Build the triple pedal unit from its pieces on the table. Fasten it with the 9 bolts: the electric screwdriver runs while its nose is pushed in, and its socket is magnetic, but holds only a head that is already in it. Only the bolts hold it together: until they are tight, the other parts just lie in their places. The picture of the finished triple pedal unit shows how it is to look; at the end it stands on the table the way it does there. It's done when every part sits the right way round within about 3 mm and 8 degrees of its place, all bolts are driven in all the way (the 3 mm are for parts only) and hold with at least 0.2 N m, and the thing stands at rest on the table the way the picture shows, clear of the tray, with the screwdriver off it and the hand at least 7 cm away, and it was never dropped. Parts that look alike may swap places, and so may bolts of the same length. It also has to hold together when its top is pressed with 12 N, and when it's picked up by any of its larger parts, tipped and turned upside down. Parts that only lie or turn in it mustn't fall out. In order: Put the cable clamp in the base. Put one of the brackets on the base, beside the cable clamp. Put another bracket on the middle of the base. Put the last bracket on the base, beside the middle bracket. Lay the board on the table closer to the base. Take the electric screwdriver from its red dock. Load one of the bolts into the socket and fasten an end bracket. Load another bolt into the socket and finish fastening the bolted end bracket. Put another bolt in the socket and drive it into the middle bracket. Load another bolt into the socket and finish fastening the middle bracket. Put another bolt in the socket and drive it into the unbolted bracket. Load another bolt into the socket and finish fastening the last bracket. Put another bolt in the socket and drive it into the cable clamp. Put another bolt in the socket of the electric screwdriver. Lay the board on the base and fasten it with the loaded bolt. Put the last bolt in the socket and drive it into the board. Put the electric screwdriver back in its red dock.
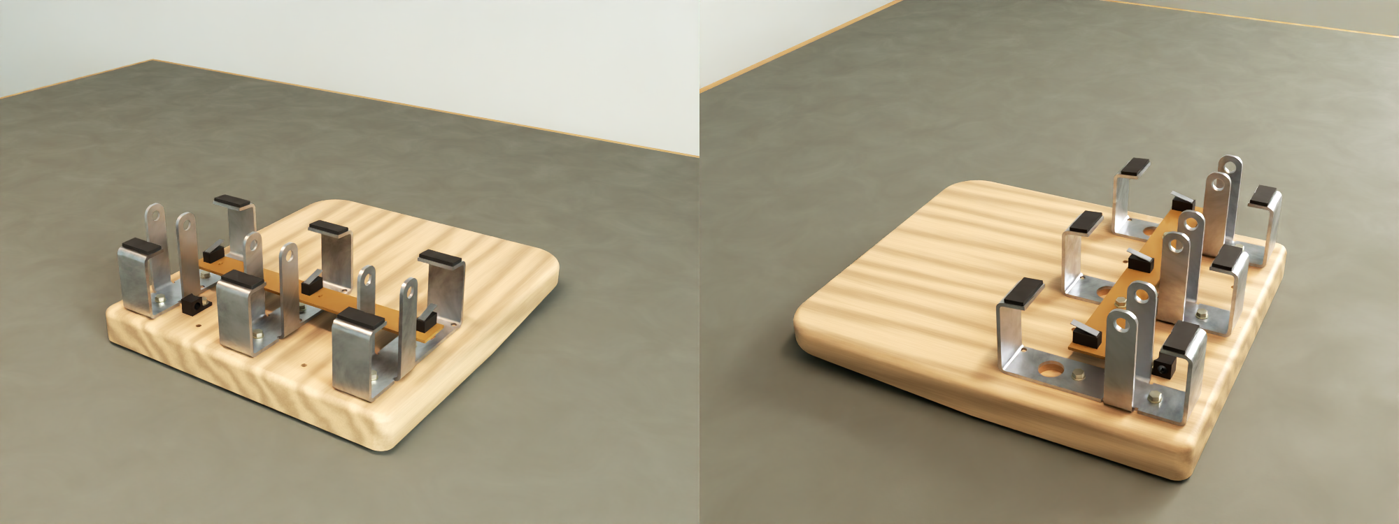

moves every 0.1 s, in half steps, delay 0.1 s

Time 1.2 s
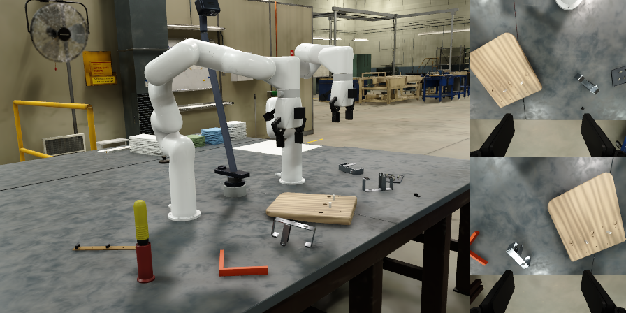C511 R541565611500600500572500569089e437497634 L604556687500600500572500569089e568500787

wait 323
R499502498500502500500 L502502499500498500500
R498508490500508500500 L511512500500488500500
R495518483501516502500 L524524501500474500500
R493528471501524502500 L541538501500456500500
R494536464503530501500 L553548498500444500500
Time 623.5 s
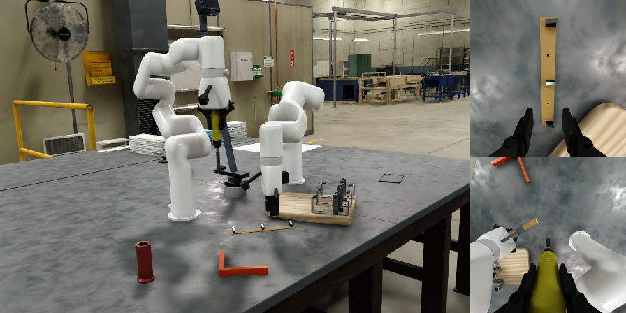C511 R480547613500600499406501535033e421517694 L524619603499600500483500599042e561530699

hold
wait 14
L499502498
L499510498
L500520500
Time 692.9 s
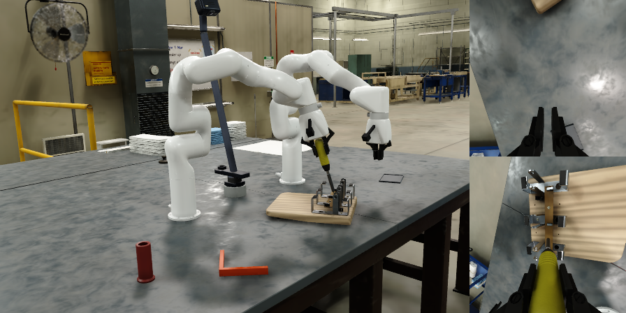C511 R578582660527596488410529533032e462498641 L646597700500600499436501577011e566496759

R496500501
R494500502
R495500504
R494500502
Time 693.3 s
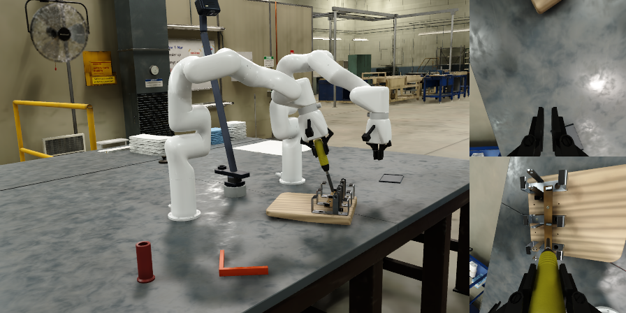C511 R577582660527596489410529533032e461498642 L646597700500600499436501577011e566496759

R496500500
R502498499502500506500
R513496495504500511500
R524496490507500517500
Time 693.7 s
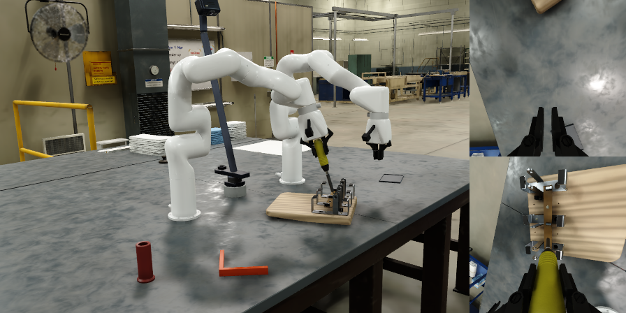C511 R578582660526596489410528534032e461498642 L646597700500600499436501577011e566496759

R532494487508500520500
R533494487509500522500
R533494487509500522500
R532498487506500521500
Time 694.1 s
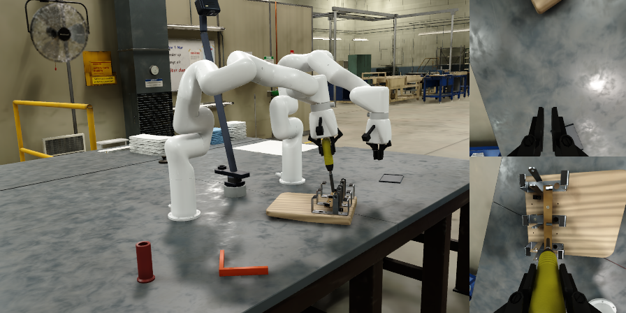C511 R584581658511599494407513535032e474504631 L646597700500600499436501577011e566496759

R525498492505500517500
R516500496503500512500
hold
hold
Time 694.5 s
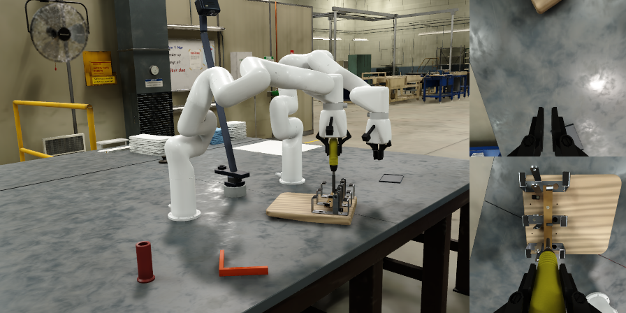C511 R589581656501600498406502535032e486512628 L646597700500600499436501577011e566496759

R500498500500500500500
hold
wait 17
R499498498
R499500498
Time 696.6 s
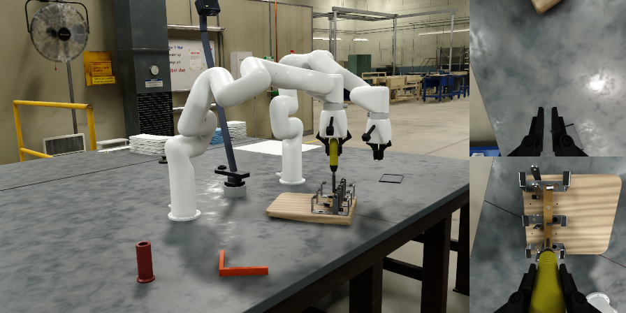C511 R589582656501600498406501535032e486512628 L646597700500600499436501577011e566496759

R499502498
R500502500
R501502502
R500500500
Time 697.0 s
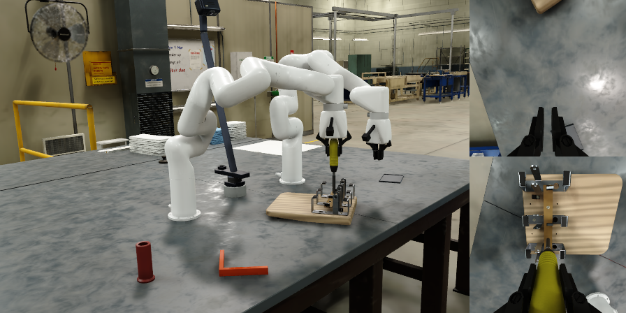C511 R589582656501600498406501535032e486512627 L646597700500600499436501577011e566496759

R499500496
hold
R497500499
hold
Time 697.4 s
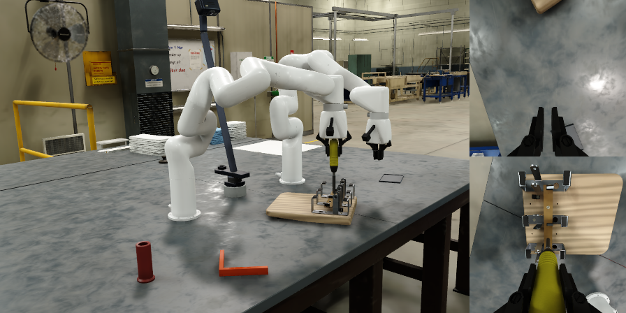C511 R589582656501600499406501535032e486512627 L646597700500600499436501577011e566496759

R503500501
hold
R500500500
hold
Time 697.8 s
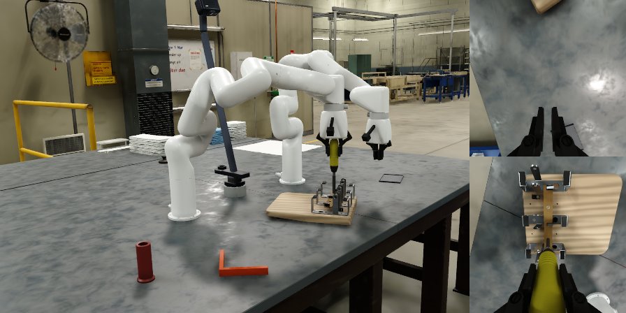C511 R589582656500600498406501535032e486513628 L646597700500600499436501577011e566496759

hold
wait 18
R499502498
R499504498
R499506498
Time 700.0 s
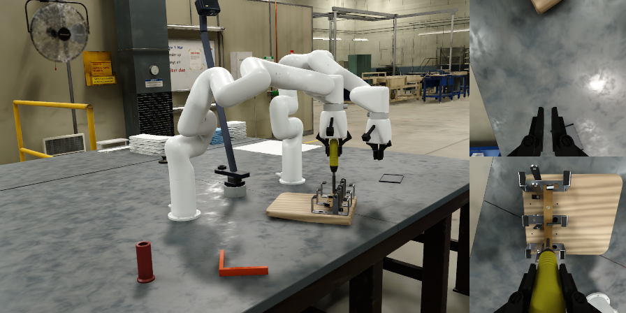C511 R589582656501600498406501535032e486512628 L646597700500600499436501577011e566496759

R499510498
R499510498
R499510498
R499512498
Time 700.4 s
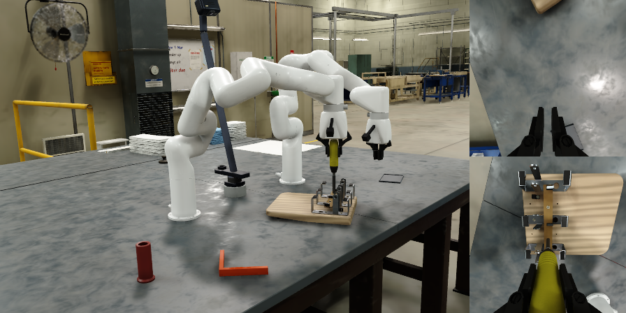C511 R589583656501600499406501535032e486512627 L646597700500600499436501577011e566496759

R499514498
hold
R497512499
R498514501
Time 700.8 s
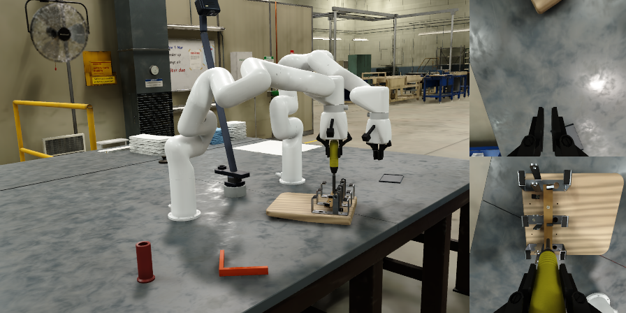C511 R589583656501600499406501535032e486513627 L646597700500600499436501577011e566496759

hold
R499514498
hold
R497514499
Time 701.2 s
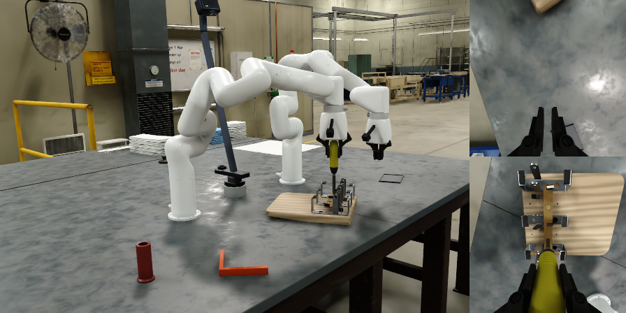C511 R589584656501600498406501535032e486513627 L646597700500600499436501577011e566496759

hold
R497514499
hold
R499516498
